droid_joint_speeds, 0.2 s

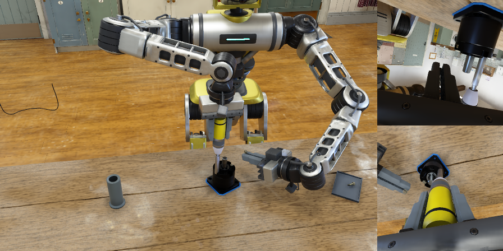R joints 110 29 -107 109 -75 79 67, 392 -83 963, -1 0 -100, 14 -99 0, 34. L joints 60 23 -83 63 -37 90 74, 368 11 860, -69 -68 -24, 70 -71 -1, 4. Torso joints 384. Base. Camera 1177 -194 1535, -82 3 -57, 3 100 0

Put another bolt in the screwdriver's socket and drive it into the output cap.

[0.01, 0.00, 0.01, 0.00, 0.01, 0.01, 0.00, 0.78, 0.00, 0.00, 0.00, 0.00, 0.00, 0.00, 0.00, 1.00, 0.000, 0.000, 0.000, 0.00]
